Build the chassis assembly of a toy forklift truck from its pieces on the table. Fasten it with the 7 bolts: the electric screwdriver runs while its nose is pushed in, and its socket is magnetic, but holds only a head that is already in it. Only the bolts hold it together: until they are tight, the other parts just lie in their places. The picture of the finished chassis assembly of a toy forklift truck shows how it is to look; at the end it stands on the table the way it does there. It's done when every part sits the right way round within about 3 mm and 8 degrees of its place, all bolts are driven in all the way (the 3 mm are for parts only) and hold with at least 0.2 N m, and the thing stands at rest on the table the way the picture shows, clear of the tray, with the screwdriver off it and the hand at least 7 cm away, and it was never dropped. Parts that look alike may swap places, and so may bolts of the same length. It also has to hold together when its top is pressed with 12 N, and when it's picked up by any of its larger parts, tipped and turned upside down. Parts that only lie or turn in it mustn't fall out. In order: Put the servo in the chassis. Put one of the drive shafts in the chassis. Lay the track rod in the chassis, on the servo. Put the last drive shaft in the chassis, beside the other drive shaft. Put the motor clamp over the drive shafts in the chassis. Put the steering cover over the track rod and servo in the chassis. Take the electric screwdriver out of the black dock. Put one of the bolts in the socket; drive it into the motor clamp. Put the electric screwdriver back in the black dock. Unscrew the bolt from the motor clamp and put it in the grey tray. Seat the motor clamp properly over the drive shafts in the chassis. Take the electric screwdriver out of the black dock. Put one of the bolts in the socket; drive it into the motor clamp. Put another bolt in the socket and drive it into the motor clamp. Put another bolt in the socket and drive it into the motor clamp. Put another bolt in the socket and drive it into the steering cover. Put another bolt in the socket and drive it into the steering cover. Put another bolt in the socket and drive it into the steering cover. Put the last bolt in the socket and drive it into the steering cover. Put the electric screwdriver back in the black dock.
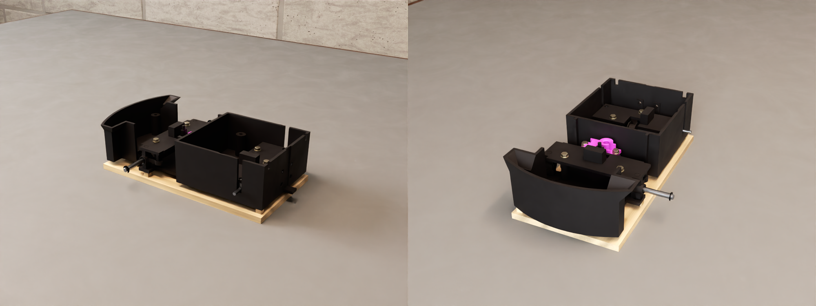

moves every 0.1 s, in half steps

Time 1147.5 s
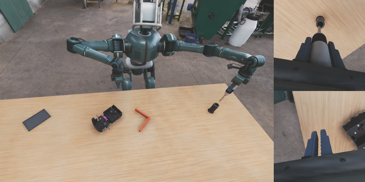C549 R470681413500600500532500405007e401616439 L656650391500600500578500562037e633621459

L504520503
L506524503
L506524503
L502514504
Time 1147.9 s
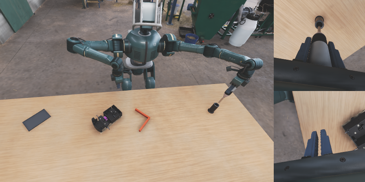C549 R470681413500600500532500405007e401616439 L657655392500600500578500562037e635623460

L499502503500498500500
L500496500
hold
hold
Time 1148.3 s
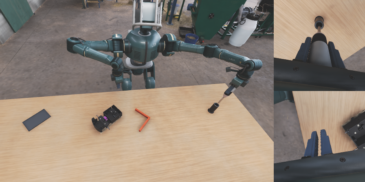C549 R470681413500600500532500405007e401616439 L657656392500600500578500563037e635624460

hold
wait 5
L498508501
L498522501
L500538500
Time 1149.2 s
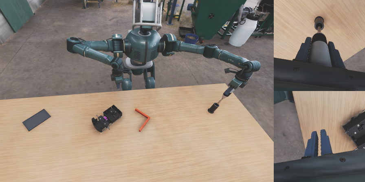C549 R470681413500600500532500405007e401616439 L657658392500600500578500563037e636625461

L500550500
L500556500
L501554502
L498554501
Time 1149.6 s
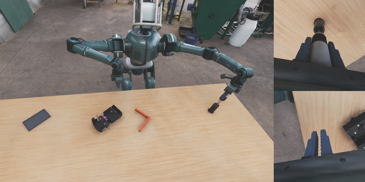C549 R470681413500600500532500405007e401616439 L657672392500600500578500563037e638630463

L498554501
L498546501
L499532503
L501520502
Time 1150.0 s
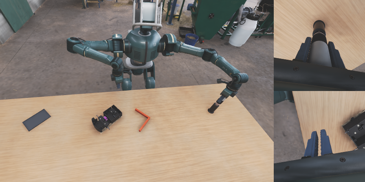C549 R470681413500600500532500405007e401616439 L657681392500600500578500563037e640635465

L500512500
L500506500
hold
hold
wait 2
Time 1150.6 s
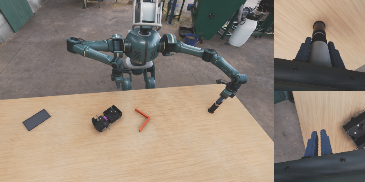C549 R470681413500600500532500405007e400616439 L657683392500600500578500563037e640635465

L502500499500500500517
hold
L500502500
hold
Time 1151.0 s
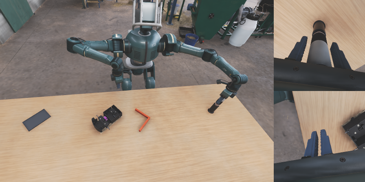C549 R470681413500600500532500405007e401616439 L657683392500600500578500563054e640635465

hold
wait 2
L500492500
L500480500
L502464499
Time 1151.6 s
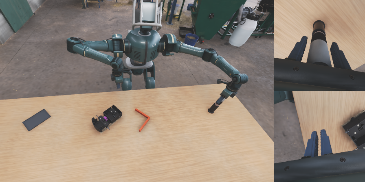C549 R470681413500600500532500405007e401616439 L657681392500600500578500563054e640635465

L502448499
L502440499
L500440500
L499442498
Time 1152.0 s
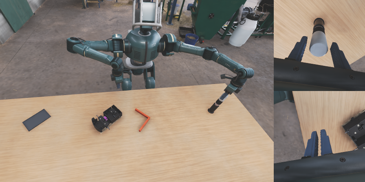C549 R470681413500600500532500405007e401616439 L657671392500600500578500563054e638630463

L500442500
L500450500
L498464501
L500482500
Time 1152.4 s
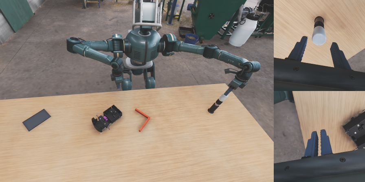C549 R470681413500600500532500405007e401616439 L657659392500600500578500563054e636626461

L500494500
hold
hold
hold
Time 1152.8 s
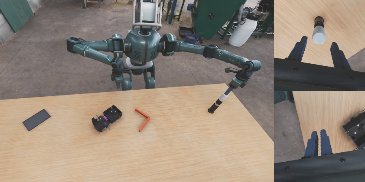C549 R470681413500600500532500405007e401616439 L657658392500600500578500563054e636625461

hold
hold
hold
hold
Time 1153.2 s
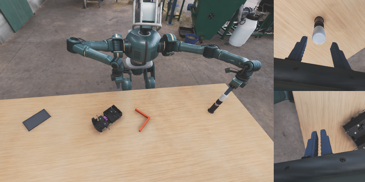C549 R470681413500600500532500405007e401616439 L657658392500600500578500563054e636625461

done
